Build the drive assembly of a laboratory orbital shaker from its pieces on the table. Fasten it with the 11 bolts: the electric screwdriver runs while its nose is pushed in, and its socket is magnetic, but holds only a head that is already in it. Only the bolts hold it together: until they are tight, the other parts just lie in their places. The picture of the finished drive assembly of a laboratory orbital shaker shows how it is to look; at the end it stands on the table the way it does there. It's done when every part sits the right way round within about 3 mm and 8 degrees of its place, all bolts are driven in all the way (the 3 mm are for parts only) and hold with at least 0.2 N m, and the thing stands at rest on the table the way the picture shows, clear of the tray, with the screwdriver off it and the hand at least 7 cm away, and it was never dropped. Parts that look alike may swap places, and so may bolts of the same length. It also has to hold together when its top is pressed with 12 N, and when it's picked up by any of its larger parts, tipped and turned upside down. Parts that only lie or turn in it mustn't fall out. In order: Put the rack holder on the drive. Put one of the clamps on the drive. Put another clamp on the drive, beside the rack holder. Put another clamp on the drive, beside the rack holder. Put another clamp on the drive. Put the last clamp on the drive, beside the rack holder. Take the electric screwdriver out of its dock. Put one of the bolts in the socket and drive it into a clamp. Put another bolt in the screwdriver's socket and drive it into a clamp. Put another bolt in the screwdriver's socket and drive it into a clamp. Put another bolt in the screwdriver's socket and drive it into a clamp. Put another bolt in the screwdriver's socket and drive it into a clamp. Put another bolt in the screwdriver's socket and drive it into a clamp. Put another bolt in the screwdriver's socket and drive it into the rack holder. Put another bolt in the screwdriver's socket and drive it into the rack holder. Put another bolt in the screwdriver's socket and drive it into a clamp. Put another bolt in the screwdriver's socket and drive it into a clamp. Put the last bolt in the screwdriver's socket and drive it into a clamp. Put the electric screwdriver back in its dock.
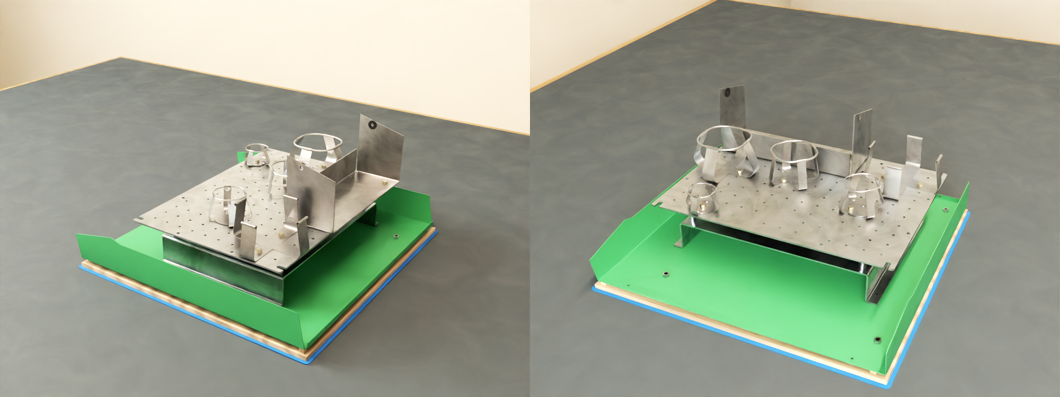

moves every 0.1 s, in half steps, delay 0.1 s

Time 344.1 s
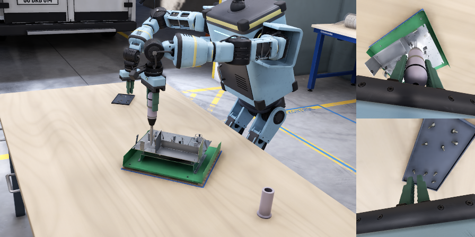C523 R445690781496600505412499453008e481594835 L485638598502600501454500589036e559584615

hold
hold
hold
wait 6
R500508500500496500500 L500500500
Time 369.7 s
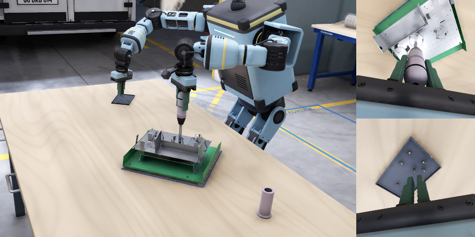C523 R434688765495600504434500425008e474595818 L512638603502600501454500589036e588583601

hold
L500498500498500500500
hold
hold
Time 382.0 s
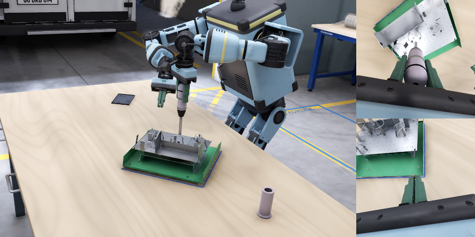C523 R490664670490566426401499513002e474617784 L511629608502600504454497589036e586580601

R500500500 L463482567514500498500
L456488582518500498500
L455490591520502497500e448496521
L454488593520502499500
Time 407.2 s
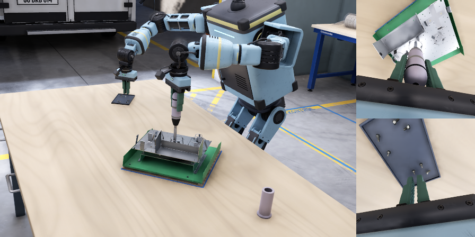C523 R440691782502600506404500530008e480600833 L507638601502600501454500589036e583582602

hold
hold
hold
hold
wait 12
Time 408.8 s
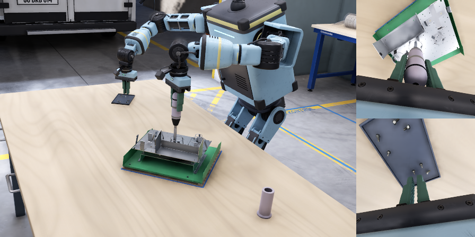C523 R440691782502600506404500530008e480600833 L507638601502600501454500589036e583582602

hold
hold
hold
hold
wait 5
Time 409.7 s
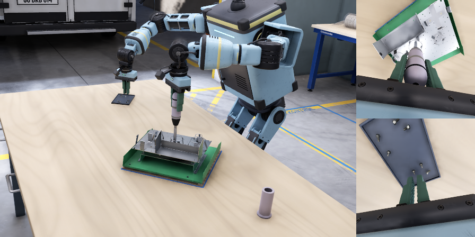C523 R440691782502600506404500530008e480600833 L507638601502600501454500589036e583582602

hold
hold
hold
hold
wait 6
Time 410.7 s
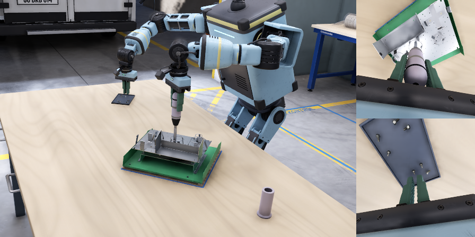C523 R440691782502600506404500530008e480600833 L507638601502600501454500589036e583582602

hold
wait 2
R502496500 L500494500
R502490500 L500486500
R500480500 L500472500
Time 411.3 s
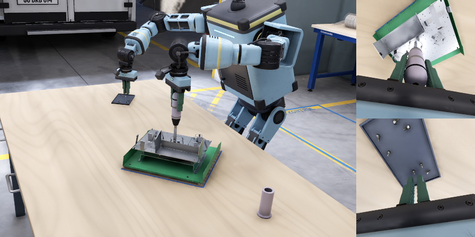C523 R441690782502600506404500530008e480600833 L507637601502600501454500589036e583582602

R500474500 L500460500
R500474500 L498448500
R500482500 L498440502
R500490500 L501436504
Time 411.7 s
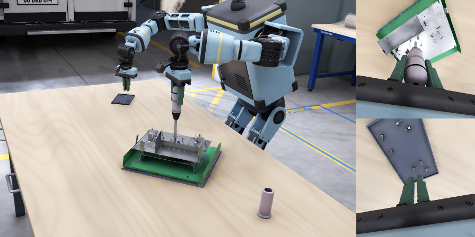C523 R441685782502600506404500530008e481598835 L507628600502600501454500589036e583578603

L500440502
L500452500
L500466500
L500482500
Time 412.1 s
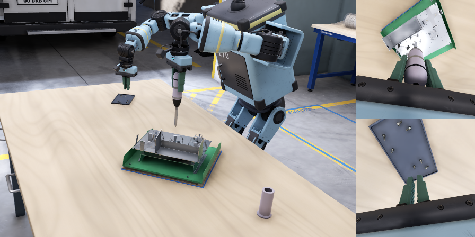C523 R441684782502600506405500530008e481598835 L507617601502600501454500589036e582575604

hold
hold
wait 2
B500501500
B500504500
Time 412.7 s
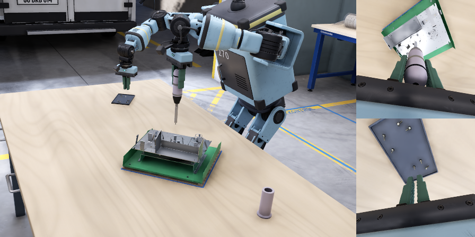C523 R441684782502600506405500530008e481598835 L507616601502600501454500589036e582575604

B500509500
B500515500
L502498498 B499520500
B499524499
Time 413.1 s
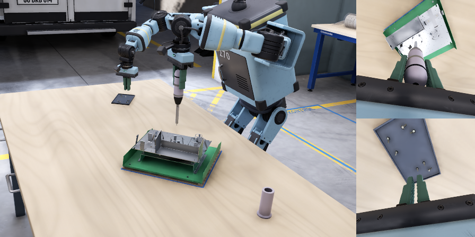C523 R443685778502600506405500530008e484598830 L509616597502600501454500589036e585575599

B500528499
B500531499
B499534500
B499536500
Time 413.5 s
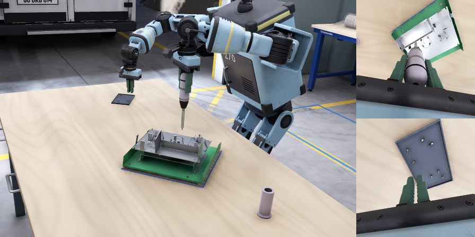C523 R449685767502600506405500530008e490598818 L515616586502600501454500589036e590575587

B499536499
B499536499
B500536499
B500534500
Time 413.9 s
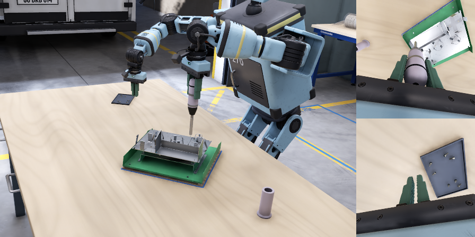C523 R456684753502600506405500530008e498598805 L522616572502600501454500589036e598575573

B499532500
B499529499
B500525499
B500521500
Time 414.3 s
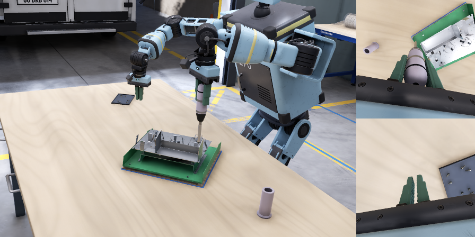C523 R463684741502600506405500530008e504598794 L528616560502600501454500589036e603575562

B500515500
B500510500
B500505500
hold
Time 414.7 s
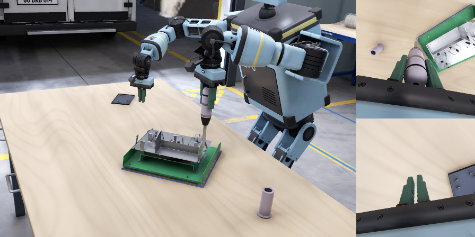C523 R466684736502600506405500530008e506598789 L531616555502600501454500589036e606575558

hold
hold
hold
hold
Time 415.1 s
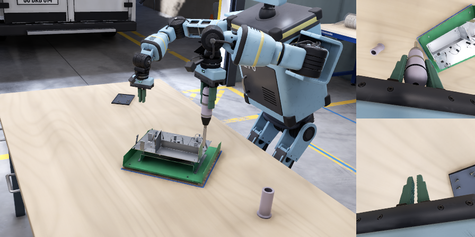C523 R465684736502600506405500530008e506598789 L531616555502600501454500589036e606575558

hold
hold
hold
hold
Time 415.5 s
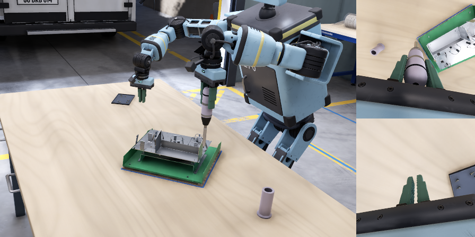C523 R466684736502600506405500530008e506598789 L531616555502600501454500589036e606575558

hold
hold
hold
hold
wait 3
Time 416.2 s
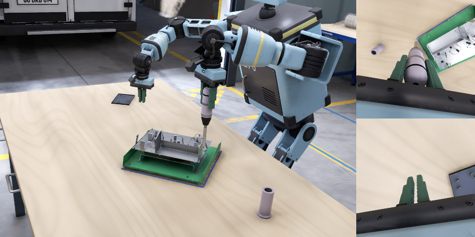C523 R466684736502600506405500530008e506598789 L531616555502600501454500589036e606575558

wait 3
R500500500500500500540
R503500494500500500540 L507498505
R506498485498500500540 L515498510
R512496468496502503537 L528496516
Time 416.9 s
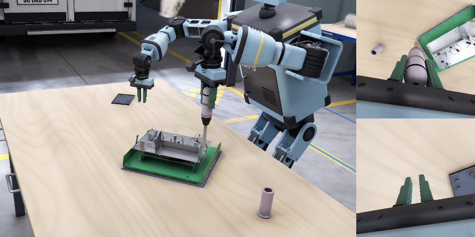C523 R466684735502600506405500530031e506598789 L532616556502600501454500589036e607575557

R516492452496502503500 L542494525
R525488432494502503500 L557492535
R531484417492504503500 L568494543
R536484406492504503500 L581496550500500500500e573502486
